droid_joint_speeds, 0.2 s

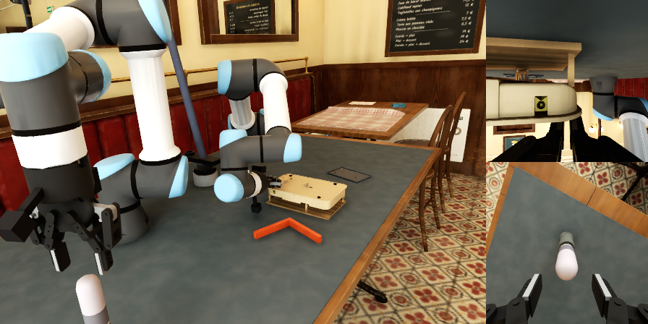R joints -51 3 104 107 90 12, 473 -719 994, -1 1 -100, -89 -45 1, 61. L joints 55 54 62 44 116 -8, 334 -20 842, -14 95 -27, -99 -15 0, 6. Camera 913 -887 1257, -59 74 -32, 79 61 -6

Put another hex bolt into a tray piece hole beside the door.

[0.00, 0.00, 0.00, 0.00, 0.00, 0.00, 0.28, 0.00, 0.00, 0.00, 0.00, 0.00, 0.00, 1.00]
